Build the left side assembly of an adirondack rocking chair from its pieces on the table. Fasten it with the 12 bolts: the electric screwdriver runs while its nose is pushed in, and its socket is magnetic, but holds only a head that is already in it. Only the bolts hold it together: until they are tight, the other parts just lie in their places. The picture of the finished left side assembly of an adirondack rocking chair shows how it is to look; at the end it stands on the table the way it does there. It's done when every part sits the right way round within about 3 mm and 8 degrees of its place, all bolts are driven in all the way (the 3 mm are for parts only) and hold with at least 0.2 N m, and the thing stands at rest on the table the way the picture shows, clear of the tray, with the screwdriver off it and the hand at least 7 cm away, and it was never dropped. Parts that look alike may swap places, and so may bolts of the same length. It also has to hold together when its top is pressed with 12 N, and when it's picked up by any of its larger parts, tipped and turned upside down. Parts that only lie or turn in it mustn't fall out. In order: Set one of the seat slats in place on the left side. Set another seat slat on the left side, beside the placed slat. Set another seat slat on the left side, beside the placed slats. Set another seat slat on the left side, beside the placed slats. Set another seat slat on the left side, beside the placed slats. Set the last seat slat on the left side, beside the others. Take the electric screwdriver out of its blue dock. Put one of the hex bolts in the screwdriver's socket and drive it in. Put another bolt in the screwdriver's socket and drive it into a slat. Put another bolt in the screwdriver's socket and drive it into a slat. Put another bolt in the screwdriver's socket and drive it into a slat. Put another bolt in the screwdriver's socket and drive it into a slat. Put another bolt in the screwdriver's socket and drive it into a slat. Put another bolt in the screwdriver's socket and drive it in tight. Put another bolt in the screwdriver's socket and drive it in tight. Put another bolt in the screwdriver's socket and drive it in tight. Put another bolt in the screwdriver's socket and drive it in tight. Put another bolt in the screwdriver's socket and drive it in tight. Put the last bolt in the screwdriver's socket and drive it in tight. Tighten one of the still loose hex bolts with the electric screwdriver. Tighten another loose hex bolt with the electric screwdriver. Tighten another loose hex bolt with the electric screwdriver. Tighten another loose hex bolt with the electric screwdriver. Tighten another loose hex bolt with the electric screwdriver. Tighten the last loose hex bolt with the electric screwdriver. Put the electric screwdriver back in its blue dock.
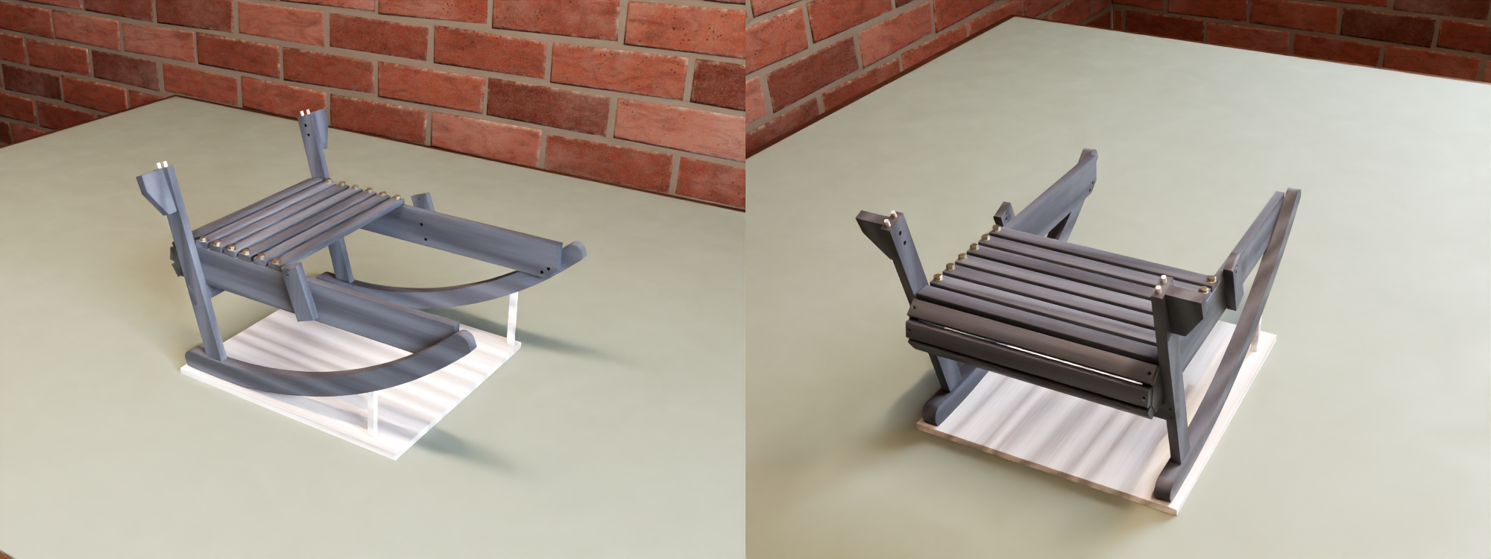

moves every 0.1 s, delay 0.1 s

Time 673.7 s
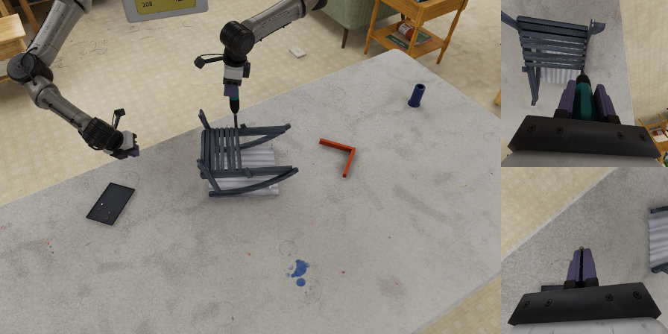C550 R402744477534584543594468490002e326688508 L483694489483598501502499600030e547644548

R516491509522519509500
R516492506520517509500
R513493504517513509500
R509494503513510507500
R507496502509507505500
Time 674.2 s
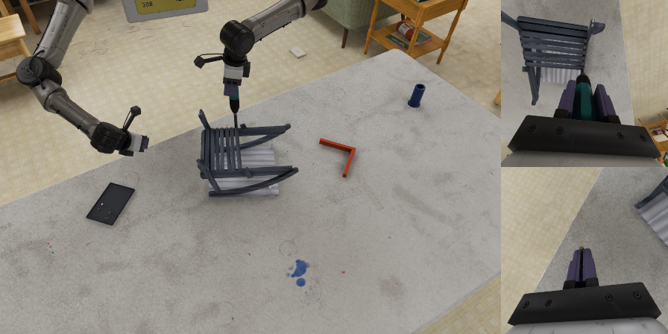C550 R410740481537571560588494453002e333690505 L483694489483598501502499600030e547644548

R503498501505504503500
hold
hold
hold
hold
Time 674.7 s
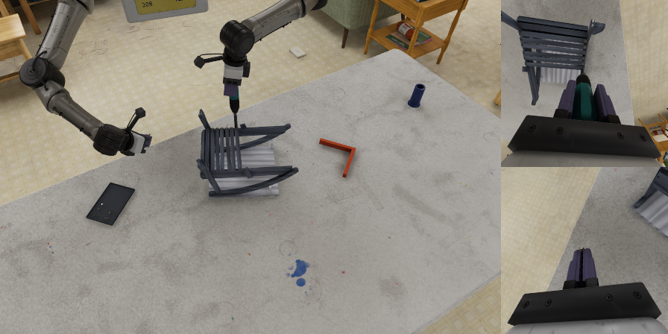C550 R411739481538569562586500448002e334690505 L483694489483598501502499600030e547644548

hold
hold
hold
hold
hold
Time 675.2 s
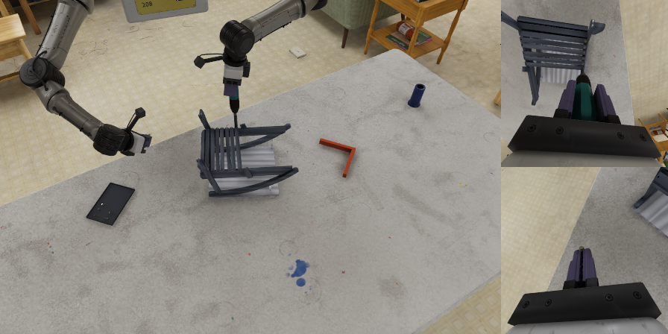C550 R411739481538569562586500448002e334690505 L483694489483598501502499600030e547644548

hold
hold
hold
L500501500
L500504500
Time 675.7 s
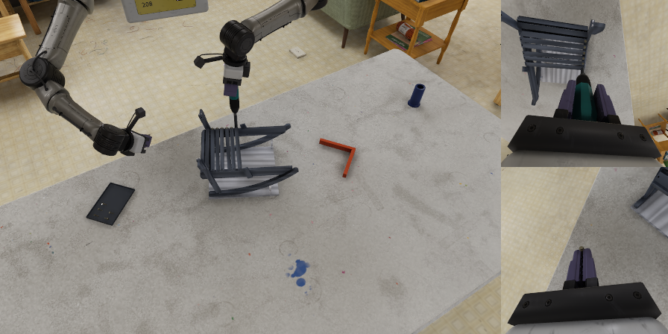C550 R411739481538569562586500448002e334690505 L483694489483598501502499600030e547644548

L500506500
L500505500
L500504500
L500504500
hold
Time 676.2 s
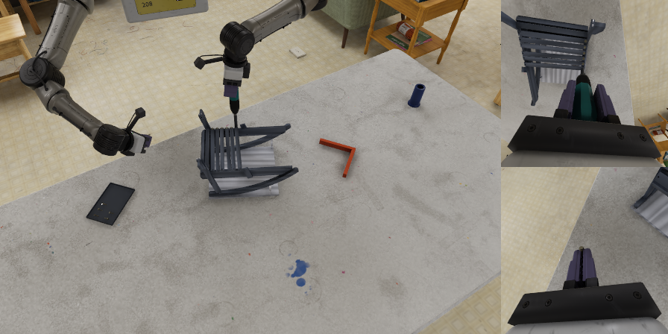C550 R411739481538569562586500448002e334690505 L483695489483598501502499600030e547644548

R500500500
L500504501
hold
hold
hold
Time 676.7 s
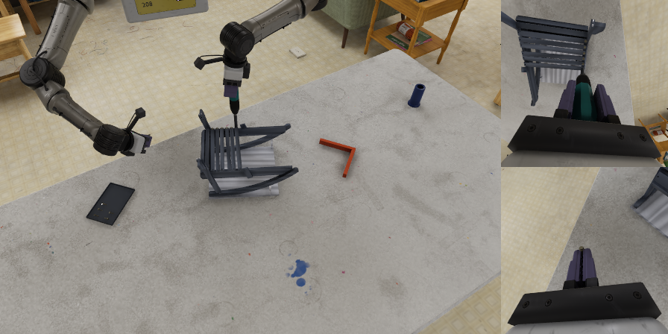C550 R411739481538569562586500448002e334690505 L483695489483598501502499600030e547645548

L500504500
hold
L500503501
L501500501
L501498500
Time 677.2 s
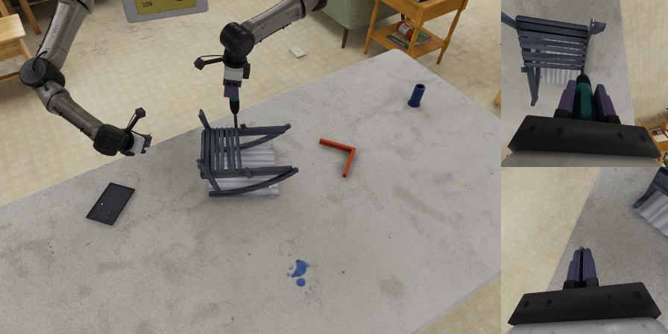C550 R411739481538569562586500448002e334690505 L483695489483598501502499600030e547645548

hold
hold
hold
hold
hold
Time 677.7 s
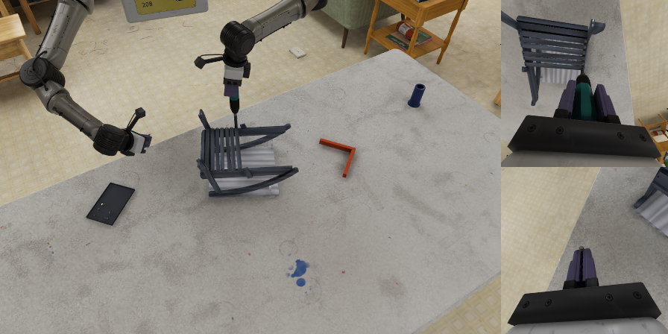C550 R411739481538569562586500448002e334690505 L483695489482598501502499600030e547644548

hold
hold
hold
hold
hold
hold
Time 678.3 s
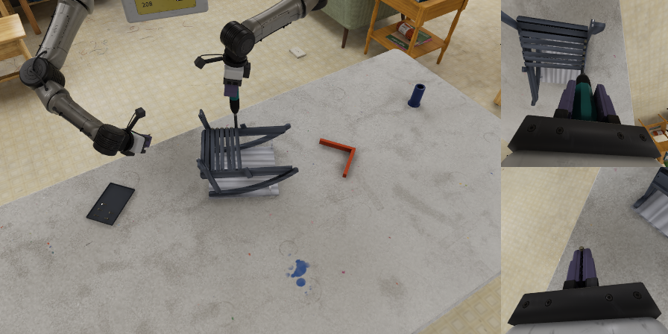C550 R411739481538569562586500448002e334690505 L483695489482598501502499600030e547644548

hold
hold
hold
hold
hold
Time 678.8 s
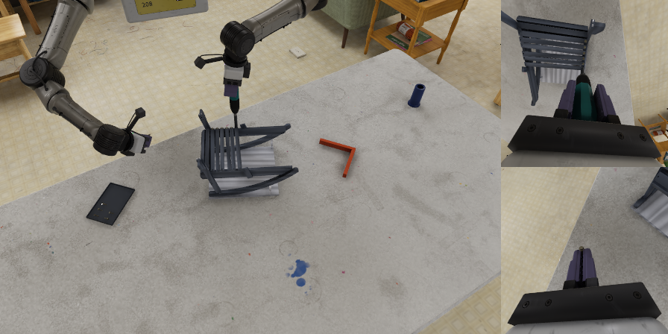C550 R411739481538569562586500448002e334690505 L483695489482598501502499600030e547644548

hold
hold
hold
hold
hold
hold
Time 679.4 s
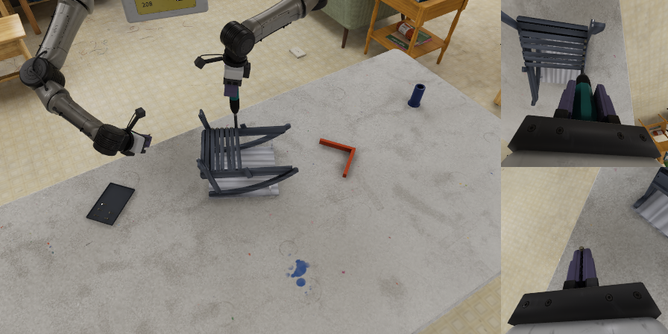C550 R411739481538569562586500448002e334690505 L483695489482598501502499600030e547644548

hold
hold
hold
hold
hold
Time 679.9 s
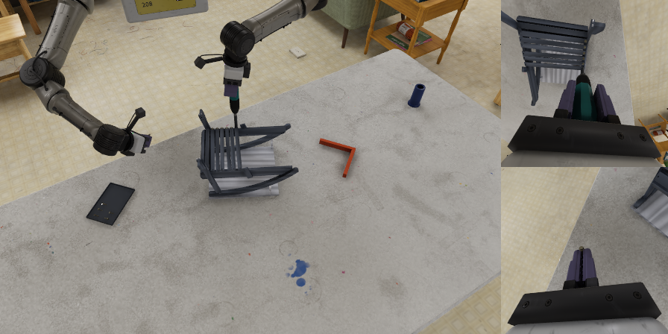C550 R411739481538569562586500448002e334690505 L483695489482598501502499600030e547644548

hold
hold
hold
hold
hold
hold
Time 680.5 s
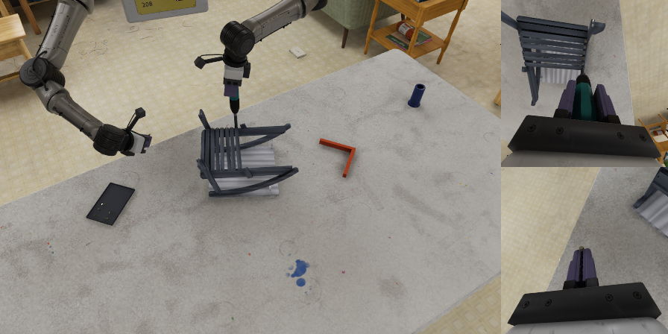C550 R411739481538569562586500448002e334690505 L483695489482598501502499600030e547644548

hold
hold
hold
hold
hold
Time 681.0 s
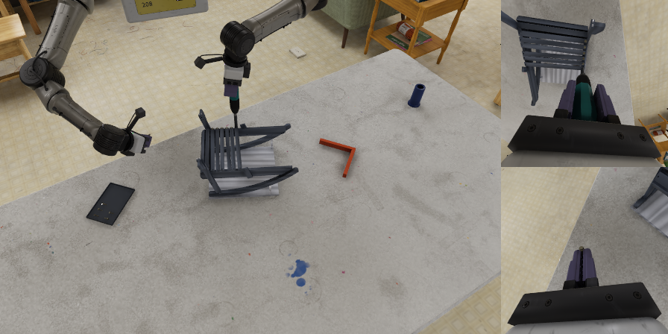C550 R411739481538569562586500448002e334690505 L483695489482598501502499600030e547644548

hold
hold
hold
hold
hold
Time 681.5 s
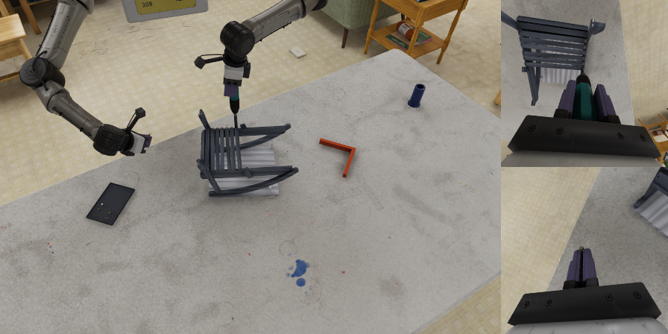C550 R411739481538569562586500448002e334690505 L483695489482598501502499600030e547644548

hold
hold
hold
hold
hold
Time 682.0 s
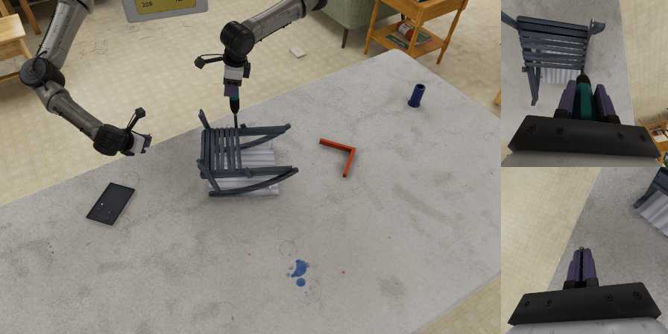C550 R411739481538569562586500448002e334690505 L483695489482598501502499600030e547644548

hold
hold
hold
hold
hold
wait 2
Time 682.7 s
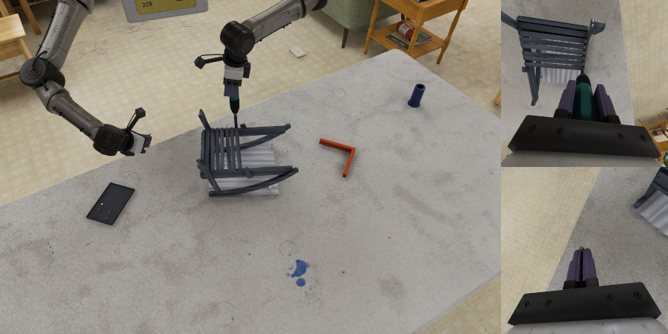C550 R411739481538569562586500448002e334690505 L483695489482598501502499600030e547644548

hold
hold
hold
hold
hold
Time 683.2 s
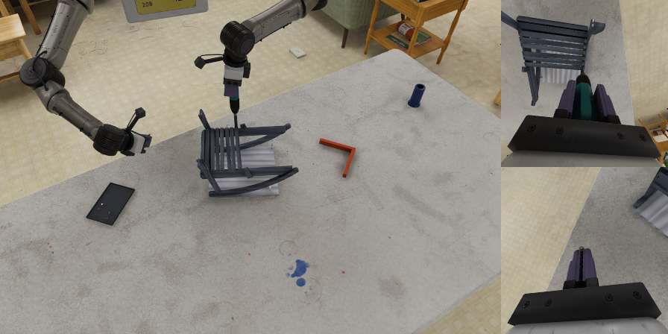C550 R411739481538569562586500448002e334690505 L483695489482598501502499600030e547644548

hold
hold
hold
hold
hold
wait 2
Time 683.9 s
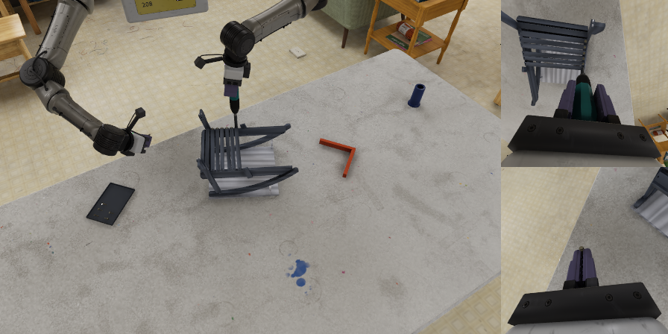C550 R411739481538569562586500448002e334690505 L483695489482598501502499600030e547644548

hold
hold
hold
hold
hold
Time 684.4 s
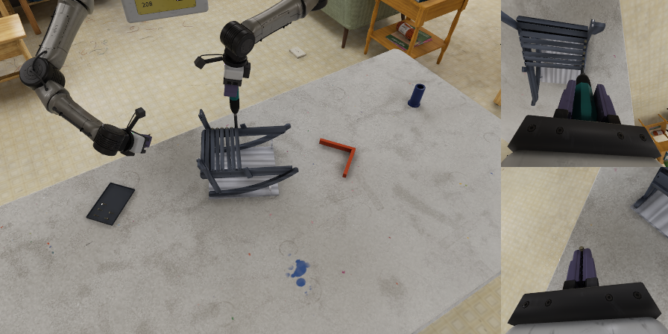C550 R411739481538569562586500448002e334690505 L483695489482598501502499600030e547644548

hold
L500501501
hold
L499501503498500499500
L498501506495500499500
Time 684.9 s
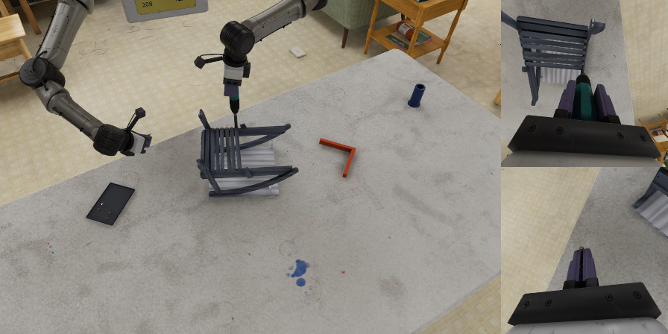C550 R411739481538569562586500448002e334690505 L483695489483598501502500600030e547644548

L498501510493500498500
L498501512491500498500
L498501512491500498500
L498502512491500498500
L498502511491500498500
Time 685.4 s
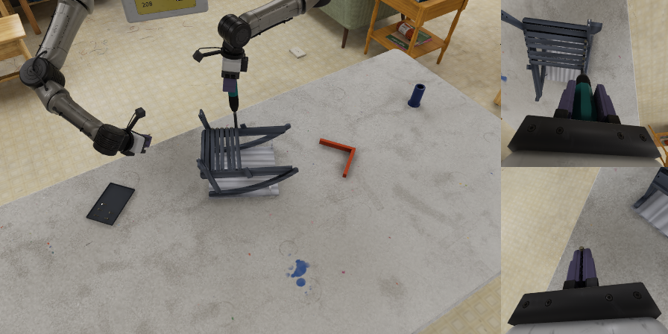C550 R411739481538569562586500448002e334690505 L482695495486598485502515599030e552644554

L498503511491500498500
L498503512491499498500
L498504512490499498500
L499505512490500498500
L499505511491500498500
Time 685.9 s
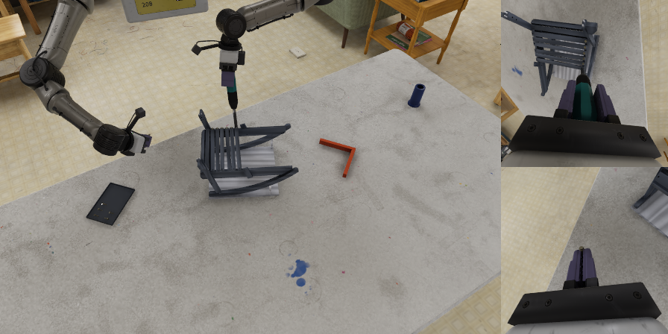C550 R411739481538569562586500448002e334690505 L480697502489594467502533594030e556646559

L499505510492500498500
L498506510491500498500
L499506509492500498500
L499504506494500498500
L500502503
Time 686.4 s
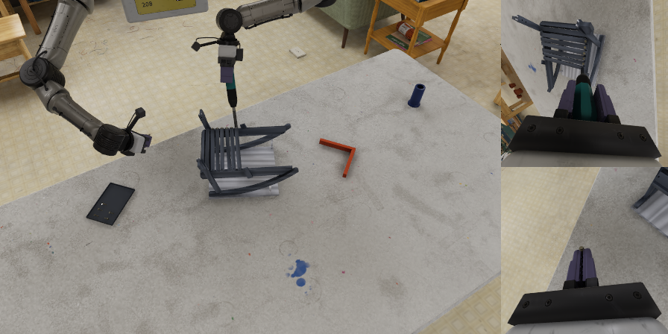C550 R411739481538569562586500448002e334690505 L479699508492588452504548588030e558649561

L501500501
L500496501
L498492501
L494488500
L492486499499500500500
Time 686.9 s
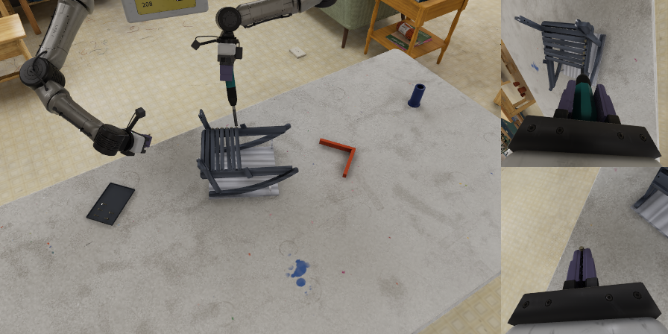C550 R411739481538569562586500448002e334690505 L479698509493587452504549587030e557648561

L492486498
L494489498e495491493
Re501498499 L496494498
Le498497498
hold
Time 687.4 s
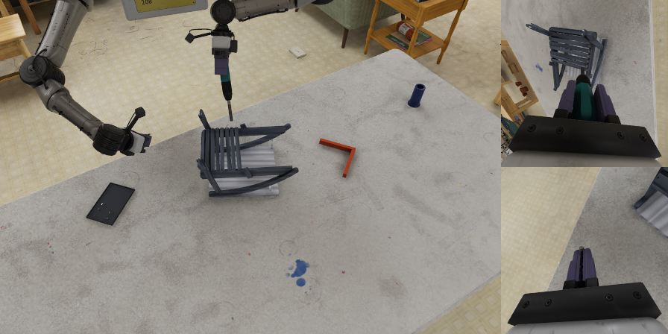C550 R411739481537569562586500448002e334690505 L475693508493587451504549587030e555645558

hold
hold
hold
hold
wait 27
L499499498
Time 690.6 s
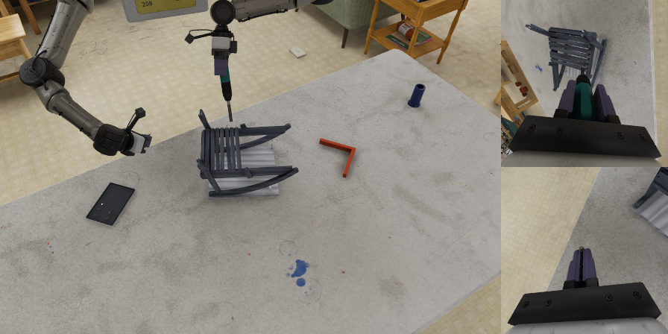C550 R411739481538569562586500448002e334689505 L475693508492587451504549587030e555645558

L496499495500502499500
L491499490500506498500
L485498483500509496500
L479498477501513495500
L473498472501516494500
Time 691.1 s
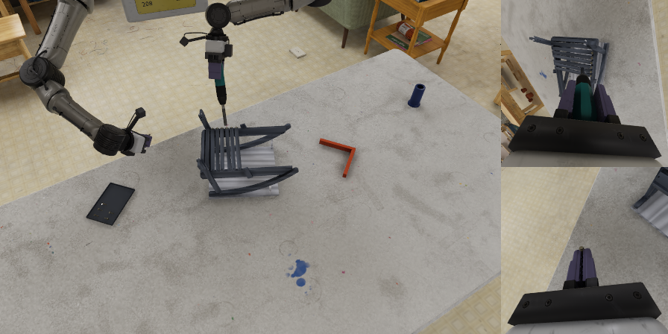C550 R411739481537569562586500448002e334689505 L469693501490588454518547586030e549644550

L468498471501519493500
L465497473502521493500
L464496479502523493500e468489474
L463495486501524493500
L464495494501525494500
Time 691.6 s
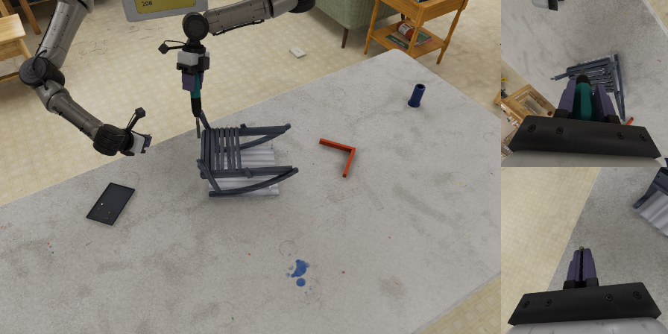C550 R411739481538569562586500448002e335689505 L449692488485591462557539572030e532639536

L464496503501526494500
L465495512500526494500
L467494520500525495500
L470496525501523496500
L473500525501521497500
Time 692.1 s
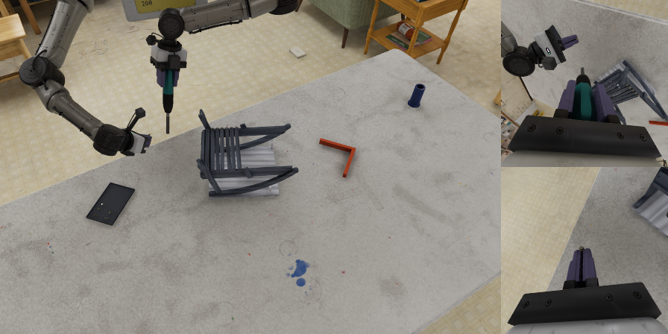C550 R411739481537569562586500448002e335689505 L431690496478594473587531538030e520637529

L477503521501518498500
L482505516500513499500
L488506509500508499500
L494507502500504500500
L497505499500502500500e497501499
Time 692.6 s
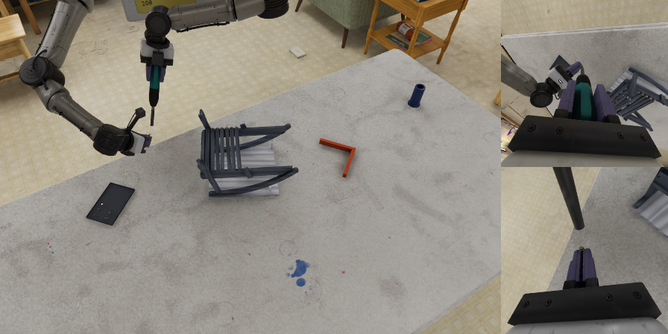C550 R411739481537569562586500448002e335689505 L422693503475595480594528518030e514638526

L499502499
hold
hold
hold
L500499500
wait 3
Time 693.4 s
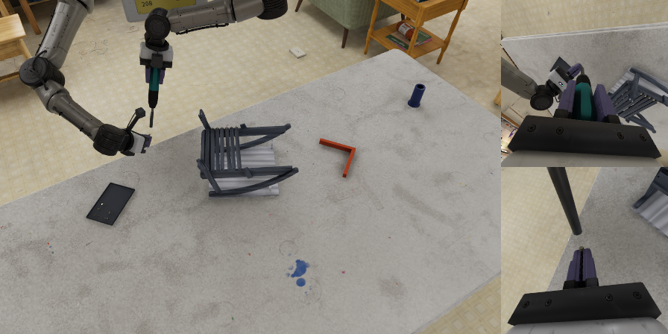C550 R411739481538569562586500448002e334689505 L422694503475595480594528517030e513638526

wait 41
L499501499
L498504497
L497507496
L497508495
L497508495
L497506496
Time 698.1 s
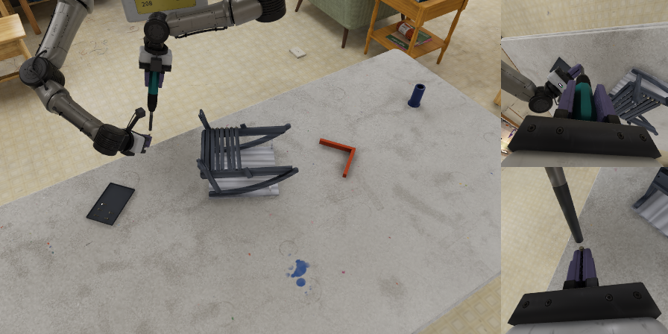C550 R411739481538569562586500448002e334689505 L420697501475595480594528518030e511641525

L498504498
L500502499
L500501500
hold
hold
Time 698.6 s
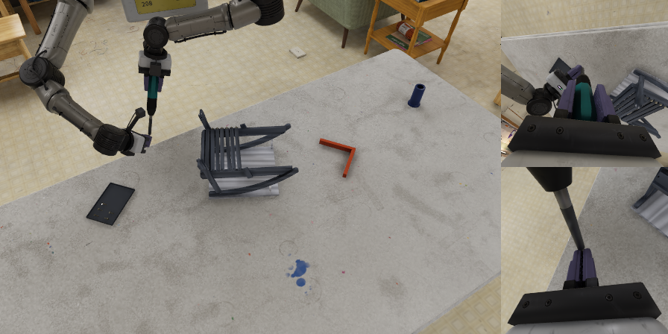C550 R411739481538569562586500448002e334689505 L420699501475595480594528518030e511642524

L499499499
hold
L500499498
L501499499
hold
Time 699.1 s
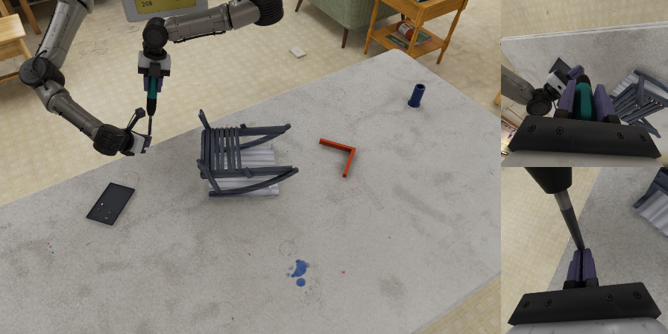C550 R411739481538569562586500448002e334689505 L419699500476595480594528517030e511642524

L501500500
L500500500
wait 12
R500499500
hold
hold
hold
hold
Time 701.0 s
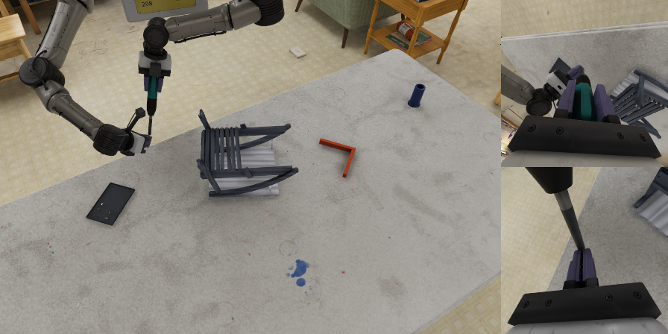C550 R411739481537569562586500448002e334689505 L420699500475595480594528517030e511642524

hold
L500500500500498501500
L499500499500496502500
hold
L500499499500499501500
L500500500499502500500
L501500500498505498500
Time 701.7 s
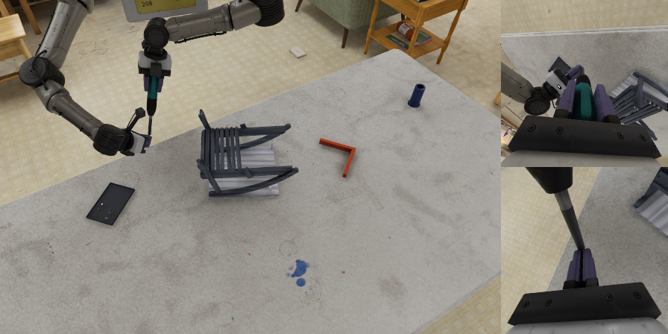C550 R411739481537569562586500448002e334689505 L420699500474595480593530521030e511643524

L500500500498507497500
L500499500498506498500
L500499500499504499500
hold
hold
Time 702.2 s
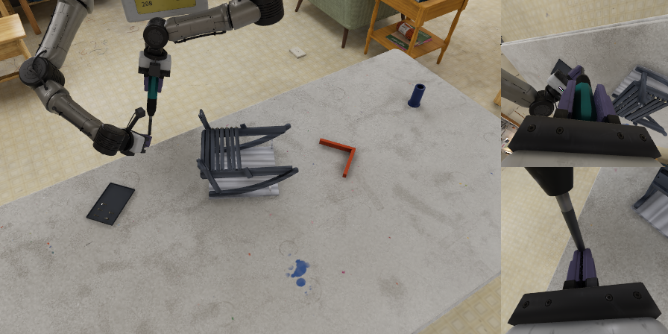C550 R411739481538569562586500448002e334689505 L420700501476595480596526511030e511642524

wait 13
R500501500500500500515
R500501500500500500514
hold
hold
hold
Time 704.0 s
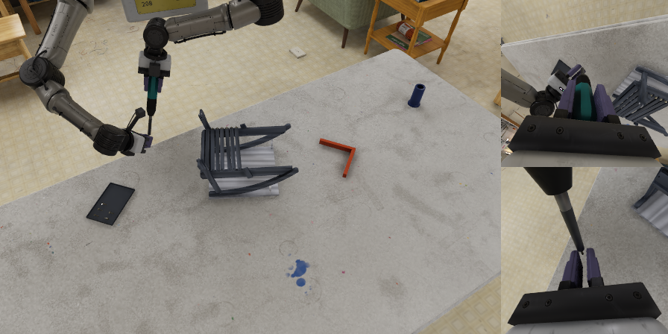C550 R411739481538569562586500448016e334689505 L420700501476595480596527511030e511642524

hold
hold
hold
hold
hold
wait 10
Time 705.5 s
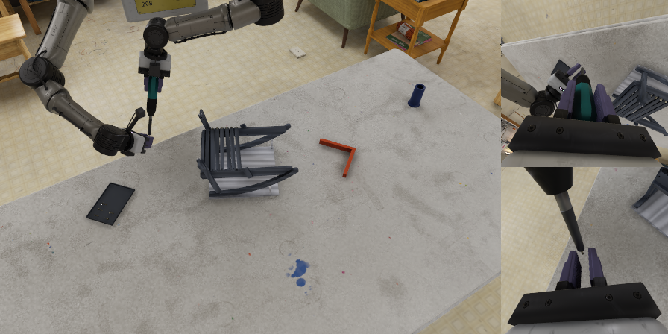C550 R411739481538569562586500448016e334689505 L420700501476595480596527511030e511642524

hold
hold
hold
hold
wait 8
R500499499 L501497501
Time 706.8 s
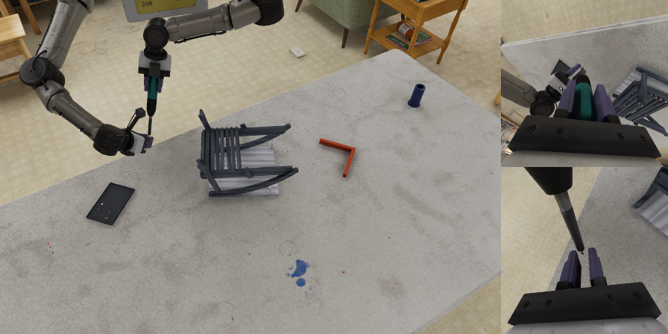C550 R411739481538569562586500448016e334689505 L420700501476595480596527511030e511642524

R498498497 L501495501
R495496492499499499500 L502493500499499499500
R492495488498497499497 L503491499500498499500
R490496484496493499500 L505490494501496500500
R488498481493489498500 L509490488501493500500
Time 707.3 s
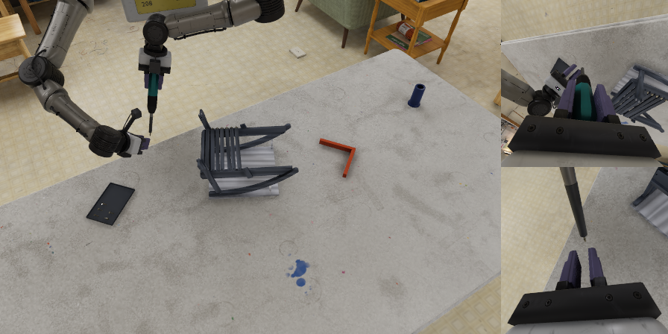C550 R407737476535570562588497453013e335687504 L421696500477595480596526515030e511640525

R486501479490484496497 L513490479501489500500
R483504478487479495500 L516490472502486499500
R484506477485476495500 L520490465502483499500
R486508478485476494500 L523490461503481500500e501493501
R487508479485476494500 L526491460504480500500
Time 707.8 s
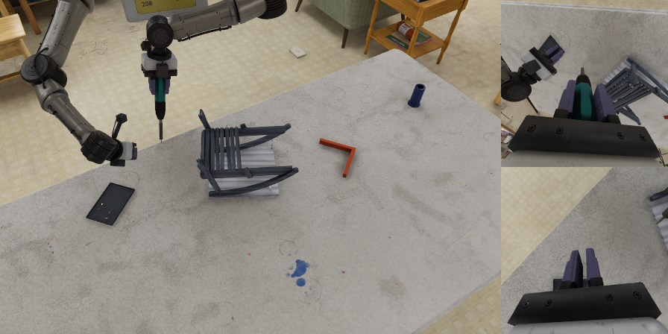C550 R399740464519582554598482493010e340684501 L431691484484597480588523542030e513637526

R485509479484475494500 L528492461504480500500
R485510478483474494503 L529491464504479500500
R485510478483474494500 L531490467504479501500
R486509478484474494500 L536489468505479501500
R486508478485475494500e493495499 L540489468506478502500
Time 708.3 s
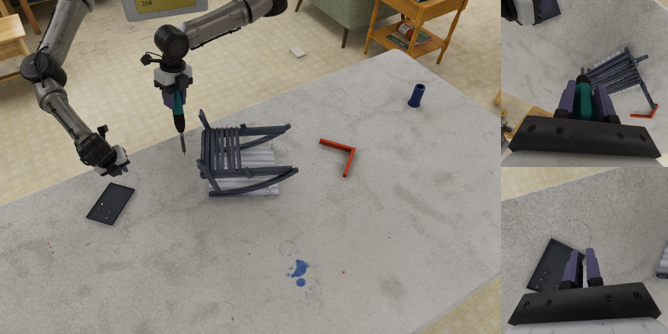C550 R391745452507594534586477546013e340682500 L448687464490598485564518575030e513636526

R487508478485476494497 L542489470507477503500
R487508478484476494500 L543489473507477503500
R487508478483475494500 L544490477508477503500
R487509478484475494500 L545493481508477504500
R488511480486478495500 L541497485507479505500
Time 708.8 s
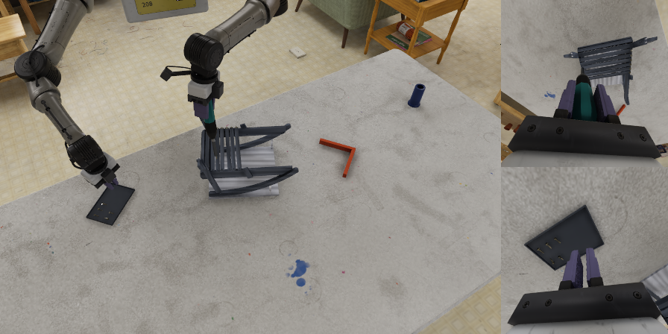C550 R384749440508599508552489585010e335681501 L472682450488599496525507597030e514638526

R490514484488481496500 L536501489506483504500
R492516488491486496500 L528506493505487503500
R494515491493490497503 L520510496503491502500
R497512495496494499500 L511511498502495501500
R500509498 L505509500
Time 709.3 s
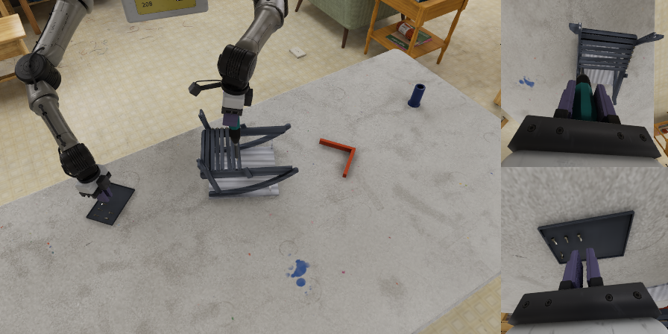C550 R380757434513599496529500596010e334685503 L485686447482598501502499600030e514642526

L501504500500499500500
R500501500500500500497
hold
R500500500
hold
